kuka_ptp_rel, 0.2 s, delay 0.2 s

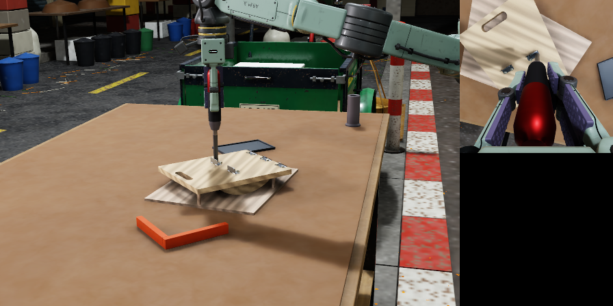R joints -49 105 84 70 78 101 -40, 819 139 188, 0 1 -100, 31 -95 -1, 29. Torso joints 610. Base. Camera 386 1511 483, 27 -92 -28, -96 -27 -2

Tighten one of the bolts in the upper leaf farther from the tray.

PTP_REL {A1 0.03, A2 0.11, A3 -0.08, A4 -0.13, A5 -0.05, A6 0.12, A7 0.06}
GRIP(15.0)
